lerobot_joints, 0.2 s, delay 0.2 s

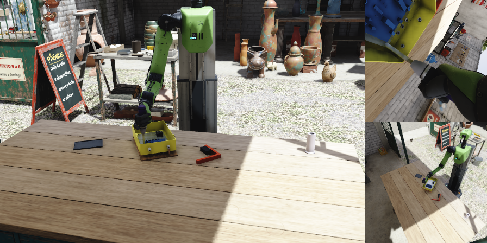R joints 12 14 81 -18 -79, 658 -324 945, 72 -68 -15, 66 73 -18, 0, tips 37 65 102, 20 35 72, 6 34 71, -9 30 67. Torso joints 791. Base. Camera 2279 -59 1590, -93 -2 -37, -1 100 -3
{"j1.pos": 12.3, "j2.pos": 13.7, "j3.pos": 81.4, "j4.pos": -17.7, "j5.pos": -79.5, "grip.pos": 0, "thumb_x.pos": 36.5, "thumb_y.pos": 65.0, "thumb_z.pos": 102.0, "index_x.pos": 19.8, "index_y.pos": 35.1, "index_z.pos": 71.9, "middle_x.pos": 5.7, "middle_y.pos": 34.2, "middle_z.pos": 71.0, "ring_x.pos": -8.5, "ring_y.pos": 30.1, "ring_z.pos": 67.1, "t1.pos": 791.1, "forward.pos": 0.0, "left.pos": 0.0, "turn_left.pos": 0.0}

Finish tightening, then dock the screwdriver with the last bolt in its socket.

{"j1.pos": 11.8, "j2.pos": 13.7, "j3.pos": 82.1, "j4.pos": -18.0, "j5.pos": -79.6, "grip.pos": 0, "thumb_x.pos": 34.6, "thumb_y.pos": 72.0, "thumb_z.pos": 98.0, "index_x.pos": 21.9, "index_y.pos": 45.1, "index_z.pos": 52.9, "middle_x.pos": 6.1, "middle_y.pos": 42.2, "middle_z.pos": 55.1, "ring_x.pos": -10.5, "ring_y.pos": 42.1, "ring_z.pos": 50.1, "t1.pos": 791.3, "forward.pos": 0.0, "left.pos": 0.0, "turn_left.pos": 0.0}
